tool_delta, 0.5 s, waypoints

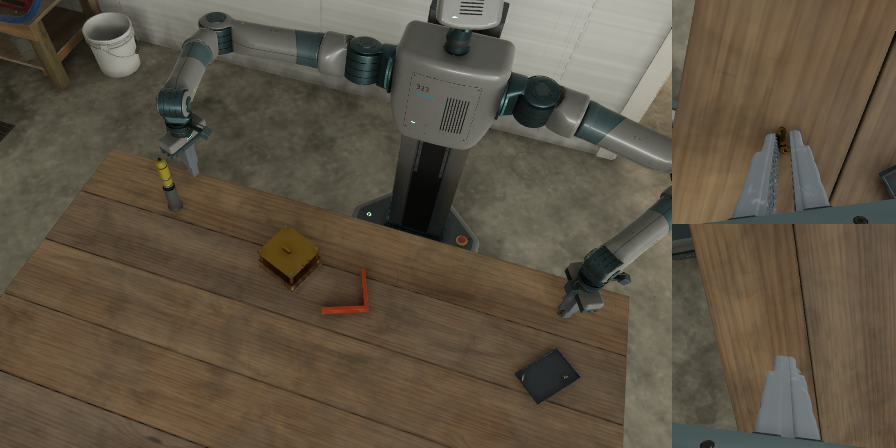R -377 1252 1039, 0 100 0, -59 0 -81, 0. L 686 1450 708, 0 100 0, 11 0 -99, 13. Base. Camera 1468, 2 82 57, 100 -2 0

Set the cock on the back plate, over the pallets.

R500500500500500500501 L498500495500500499487 B500500500
